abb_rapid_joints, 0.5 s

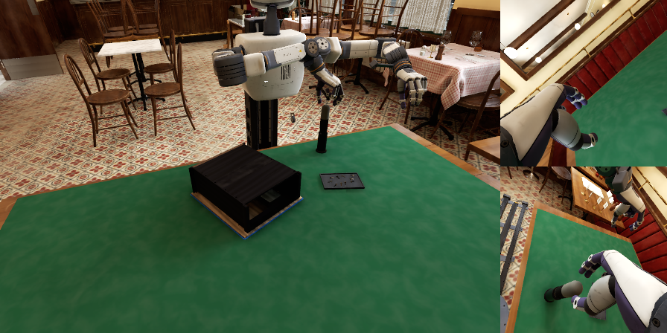R joints 99 12 -85 119 75 -69 52, 357 127 993, -3 -4 -100, 49 87 -5, 44, tips 15 17 124, 23 76 125, 6 76 125, -10 40 66, -21 39 59. L joints 49 87 -44 121 58 -34 35, 558 340 1023, 48 -12 -87, -84 23 -50, 57, tips 15 -10 124, 24 -83 125, 6 -83 125, -10 -40 66, -21 -39 60. Torso joints 622. Base. Camera 1361 -492 1441, -80 22 -55, 29 96 -4
T_ROB_R: MoveAbsJ [98.9,11.7,-84.5,118.6,74.8,-68.9,51.7], vmax, fine, tool0;
T_ROB_R: g_MoveTo 43.9;
T_ROB_R: Set_thumb [14.9,17.4,124.2];
T_ROB_R: Set_index [23.5,76.1,125.1];
T_ROB_R: Set_middle [6.3,76.5,125.2];
T_ROB_R: Set_ring [-9.8,40.2,65.7];
T_ROB_R: Set_little [-21.2,39.1,59.4];
T_ROB_L: MoveAbsJ [48.7,86.6,-44.0,121.4,58.0,-33.9,35.3], vmax, fine, tool0;
T_ROB_L: g_MoveTo 57.2;
T_ROB_L: Set_thumb [15.1,-10.5,124.4];
T_ROB_L: Set_index [23.6,-82.6,125.4];
T_ROB_L: Set_middle [6.4,-82.7,125.2];
T_ROB_L: Set_ring [-10.1,-40.2,66.1];
T_ROB_L: Set_little [-20.9,-39.0,59.6];
Set_torso [622.4];
Set_base [0.0,0.0,0.0];

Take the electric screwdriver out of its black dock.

T_ROB_R: MoveAbsJ [92.9,11.3,-91.3,119.8,64.7,-65.5,54.6], vmax, fine, tool0;
T_ROB_R: g_MoveTo 43.4;
T_ROB_R: Set_thumb [14.6,17.6,123.8];
T_ROB_R: Set_index [23.4,76.3,125.1];
T_ROB_R: Set_middle [6.2,75.9,125.7];
T_ROB_R: Set_ring [-9.8,40.2,66.3];
T_ROB_R: Set_little [-21.1,39.1,59.7];
T_ROB_L: MoveAbsJ [48.8,86.6,-44.0,121.3,58.3,-34.0,35.1], vmax, fine, tool0;
T_ROB_L: Set_thumb [15.3,-9.9,124.4];
T_ROB_L: Set_index [24.1,-82.2,125.4];
T_ROB_L: Set_middle [6.4,-82.8,125.2];
T_ROB_L: Set_ring [-10.2,-40.3,66.1];
T_ROB_L: Set_little [-21.3,-39.5,59.2];
Set_torso [621.3];
